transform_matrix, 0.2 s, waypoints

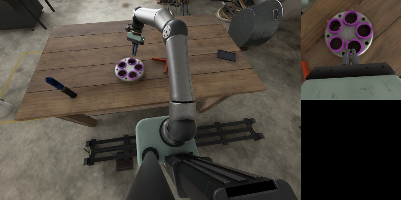R 612 182 95, -44 29 -85, 61 79 -4, 6. Base. Camera -8 142 631, 40 -5 -92, -13 -99 0
matrix: -0.659 0.611 -0.439 0.612 0.538 0.790 0.293 0.182 0.526 -0.044 -0.849 0.095; gripper: 0.006
base: 0.000 0.000 0.000

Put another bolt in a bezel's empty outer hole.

matrix: -0.697 0.522 -0.492 0.635 0.457 0.852 0.256 0.189 0.553 -0.047 -0.832 0.086; gripper: 0.000
